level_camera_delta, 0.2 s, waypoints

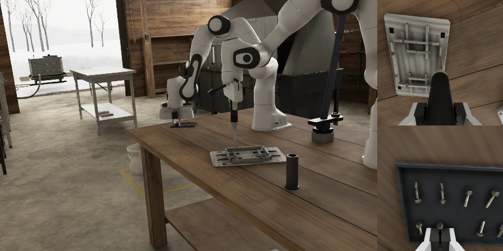R -101 508 2096, 0 100 0, 99 0 -16, 2. L 175 308 1544, 0 100 0, -12 0 99, 32. Camera 523, -2 24 97, 100 6 0

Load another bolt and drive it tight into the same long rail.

R500500500500500500498 L500502500500500500469
